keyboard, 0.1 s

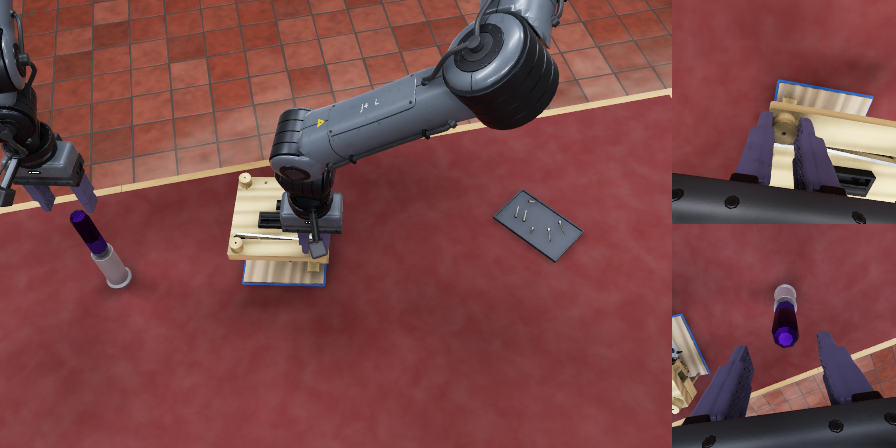R -456 820 586, 0 100 0, -100 0 7, 60. L -69 934 568, -1 100 1, -100 -1 5, 22. Base. Camera 1078, -3 84 55, 100 4 0

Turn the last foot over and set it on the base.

R> f6 L> z13
